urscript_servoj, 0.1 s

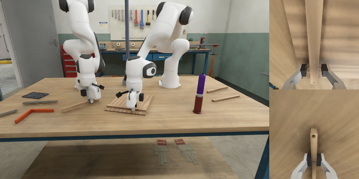R joints 16 18 1 160 -6 3 69, 402 -243 783, 0 0 -100, 72 70 0, 9. L joints 9 37 23 121 -31 28 -50, 521 36 789, 0 0 -100, -96 29 0, 31. Camera 1343 5 1186, -94 4 -33, 4 100 0
servoj([0.2873, 0.3075, 0.0178, 2.7857, -0.1024, 0.0538, 1.2045]) # right
rq_move(227) # right
servoj([0.1620, 0.6415, 0.4092, 2.1124, -0.5399, 0.4842, -0.8761]) # left
rq_move(156) # left

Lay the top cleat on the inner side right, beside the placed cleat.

servoj([0.2863, 0.3068, 0.0184, 2.7861, -0.1022, 0.0538, 1.2041]) # right
rq_move(255) # right
servoj([0.1398, 0.6001, 0.4377, 2.1275, -0.5139, 0.5114, -0.8944]) # left
rq_move(166) # left
